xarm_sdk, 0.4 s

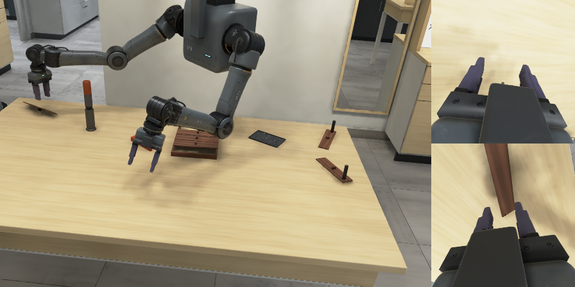R 619 -531 96, 0 0 -100, -94 -35 0, 44. L 579 319 127, 35 0 -93, 66 -71 25, 68. Base. Camera 1196 1394 893, -58 -66 -48, -77 64 6
right.set_servo_cartesian([618.6, -530.6, 96.0, 180.0, -0.1, -69.5])
right.set_gripper_position(395)
left.set_servo_cartesian([578.9, 319.0, 127.3, 165.0, -14.6, 46.8])
left.set_gripper_position(616)
base.move(0.0, 0.0, 0.0)

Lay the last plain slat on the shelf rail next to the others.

right.set_servo_cartesian([615.7, -524.9, 58.2, 180.0, -0.2, -69.4])
left.set_servo_cartesian([578.8, 319.1, 127.2, 165.0, -14.6, 46.8])
